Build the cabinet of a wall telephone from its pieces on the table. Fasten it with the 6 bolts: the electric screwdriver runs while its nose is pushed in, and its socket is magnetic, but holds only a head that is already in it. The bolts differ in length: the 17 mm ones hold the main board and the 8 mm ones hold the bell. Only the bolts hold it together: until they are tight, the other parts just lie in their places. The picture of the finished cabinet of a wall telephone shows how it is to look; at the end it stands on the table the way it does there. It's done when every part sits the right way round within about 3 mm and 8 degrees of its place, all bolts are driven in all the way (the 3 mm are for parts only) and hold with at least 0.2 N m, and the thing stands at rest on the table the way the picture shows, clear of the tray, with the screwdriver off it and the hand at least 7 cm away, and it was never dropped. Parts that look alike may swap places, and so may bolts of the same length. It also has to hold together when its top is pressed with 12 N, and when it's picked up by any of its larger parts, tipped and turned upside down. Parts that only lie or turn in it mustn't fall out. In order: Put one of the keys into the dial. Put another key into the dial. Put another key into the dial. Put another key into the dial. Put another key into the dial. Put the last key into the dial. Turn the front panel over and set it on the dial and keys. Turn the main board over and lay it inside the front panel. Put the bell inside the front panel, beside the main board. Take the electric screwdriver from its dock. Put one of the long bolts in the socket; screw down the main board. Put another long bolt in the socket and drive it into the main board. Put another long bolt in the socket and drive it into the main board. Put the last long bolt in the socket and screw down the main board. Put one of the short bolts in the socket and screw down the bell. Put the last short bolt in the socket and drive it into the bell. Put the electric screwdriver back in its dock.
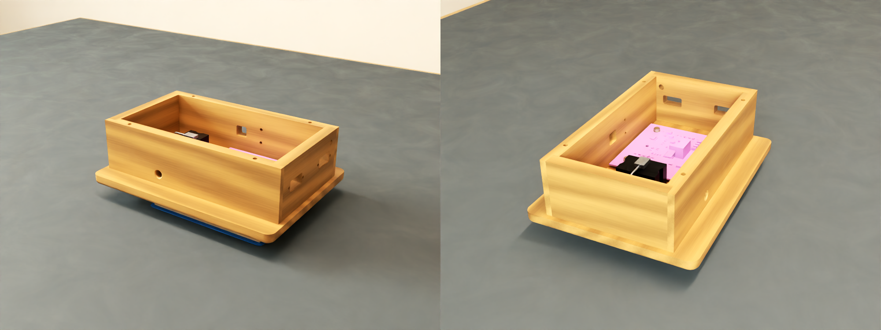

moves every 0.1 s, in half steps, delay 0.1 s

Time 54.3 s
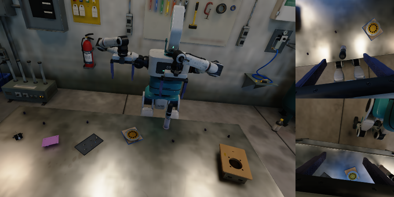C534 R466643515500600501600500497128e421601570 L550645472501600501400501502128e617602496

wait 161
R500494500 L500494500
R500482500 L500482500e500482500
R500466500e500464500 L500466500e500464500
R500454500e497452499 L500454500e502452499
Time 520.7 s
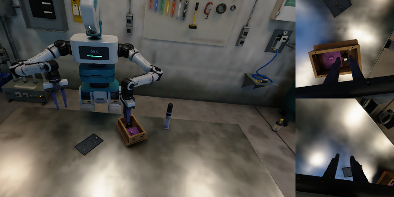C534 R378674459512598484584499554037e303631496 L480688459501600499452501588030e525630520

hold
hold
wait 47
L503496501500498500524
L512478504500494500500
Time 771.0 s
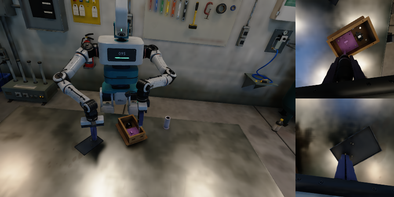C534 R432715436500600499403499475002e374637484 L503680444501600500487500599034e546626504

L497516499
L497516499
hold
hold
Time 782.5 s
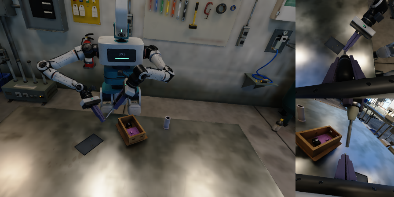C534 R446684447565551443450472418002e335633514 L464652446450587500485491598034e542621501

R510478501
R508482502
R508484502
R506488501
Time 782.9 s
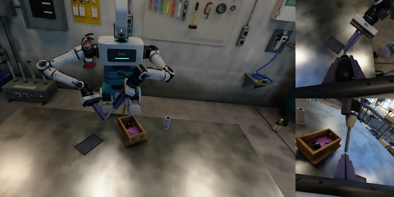C534 R447680447564551443450472418002e335632513 L464652446450587500485491598034e542621501

R501494502
R500496500
R501498497
hold
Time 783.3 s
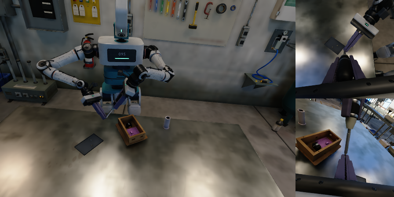C534 R448679447564551443450472418002e336632512 L464652446450587500485491598034e542621501

hold
R502500499
R504500500
hold
R502500503
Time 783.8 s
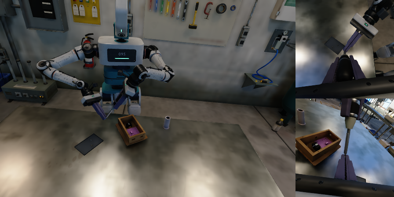C534 R448679446564551443450472418002e336632512 L464652446450587500484491598034e542621501

hold
R499498503
L499498498509484499500
R500496500 L502498499521464499500
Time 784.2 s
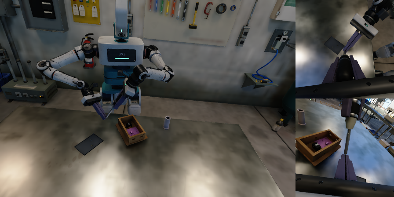C534 R448679447564551443450472418002e336632512 L464652447450587501485491598034e542620501

L502498499531444499500
R499498498 L503500498538430500500
L502500499542426499500
L502500499544424498500e502492499
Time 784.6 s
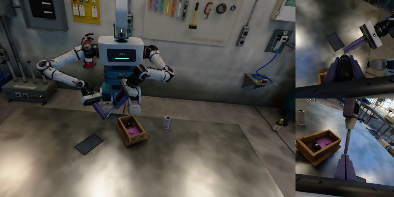C534 R448679447564551443450472418002e336632512 L464651446450587501449470581034e541621501

L500500500544422498500
L500498500543424496500
L498498501525456498500
L498498501504494500500
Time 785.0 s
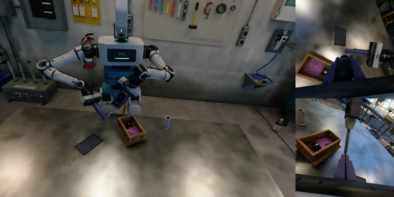C534 R448679447564551443450472418002e336632512 L464652446451587501416452527034e542620501

L498500501496508500500
hold
hold
hold
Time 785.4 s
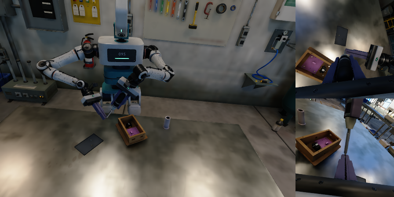C534 R448679447564551443450472418002e336632512 L464652446451587501416452525034e542620501

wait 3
R503500498
R503502498
R504502502
hold
R499500506
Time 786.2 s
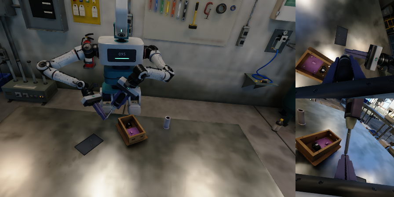C534 R449679447564551443450472418002e336632512 L464652446451587501416452525034e542620501

R498498504
R497496502
R494496499
R497496495
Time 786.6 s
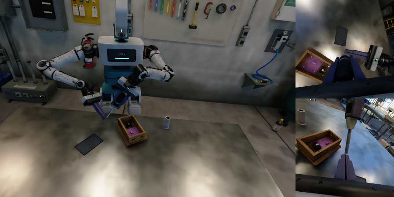C534 R448679447564551443450472418002e336632512 L464652446451587501416452525034e541620501

R498498494
R502500496
R504500500
R506500501
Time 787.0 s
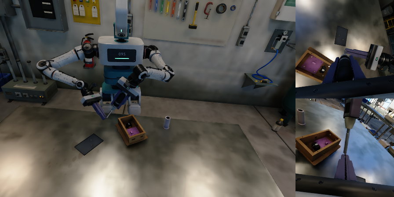C534 R448679446564551443450472418002e336631512 L464652446451587501416452525034e542620501

L500498500496506500500
R501498502 L500500500487524501500
R499496503 L500500500475544502500
L500500500465562501500
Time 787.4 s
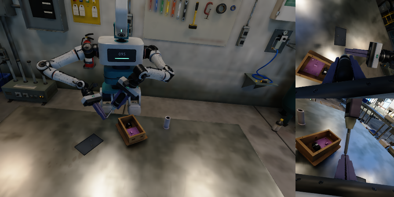C534 R448679446564551443450472418002e336632512 L464652446451587501420454539034e542620501

L500500500460572500500
L500500500457574499500e500496500
L498500501455576500500
L500500500455578500500
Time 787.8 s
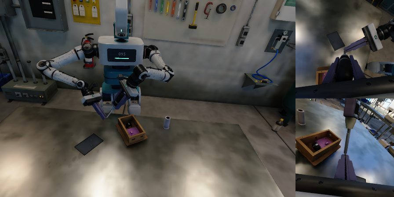C534 R448679447564551443450472418002e336631512 L464651446451587501461477589034e541620501

L500500500462566500500
L498500501484528501500
L498498501500498500500
L500498500503492501500
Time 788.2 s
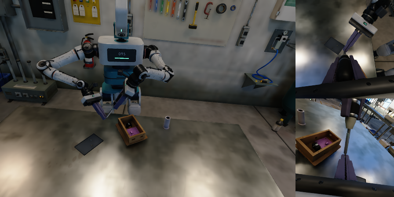C534 R448679447564551443450472418002e336631512 L464651446451587501487492599034e541620501

hold
R501500502
hold
hold
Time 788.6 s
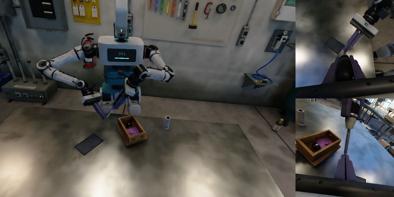C534 R448679447564551443450472418002e336632512 L464651446451587500485491598034e541621501

R500500500500500500514
R500500500500500500508
hold
hold
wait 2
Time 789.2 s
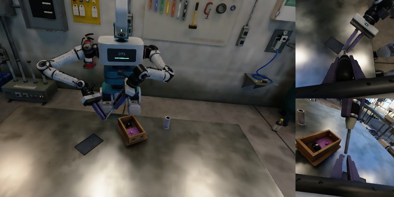C534 R448679447564551443450472418009e336632512 L464652446451587500485491598034e541621501

hold
hold
hold
R495502503
